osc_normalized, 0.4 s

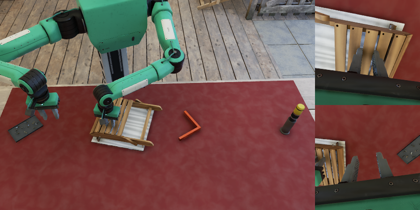R 514 -434 253, 0 1 -100, -32 -95 -1, 38. L 534 -205 93, 0 0 -100, -58 -82 0, 21. Base. Camera 1300 -302 1136, -58 26 -77, 40 91 1

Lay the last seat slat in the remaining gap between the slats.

[0.000, 0.000, 0.000, 0.000, 0.000, 0.000, 0.32, -0.001, -0.002, -0.002, 0.000, 0.000, 0.000, 0.34, 0.000, 0.000, 0.000]
